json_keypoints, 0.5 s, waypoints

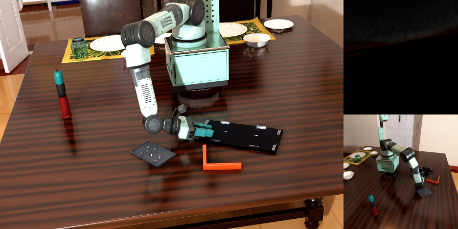R 414 -34 27, 0 96 -30, -100 0 0, 24. Camera 1885 -324 947, -87 9 -49, 14 99 -6
{"arm": {"points": [414.3, -149.1, 62.9, 436.3, -34.4, 27.4, 392.2, -34.5, 27.4]}}

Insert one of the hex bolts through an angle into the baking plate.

{"arm": {"points": [414.3, -149.0, 62.8, 424.3, -34.4, 27.2, 404.2, -34.4, 27.1]}}
